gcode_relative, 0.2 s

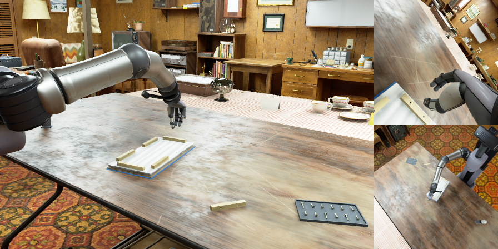R 686 -67 70, 0 0 -100, 97 23 0, 26, tips 13 20 104, 20 58 105, 5 59 105, -8 33 55. Base. Camera -300 -896 438, 76 59 -27, 62 -78 1

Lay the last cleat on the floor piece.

G91 G1 X-0.7 Y-1.2 Z1.9 A-0.3 B-0.3 C-1.5 S26.0
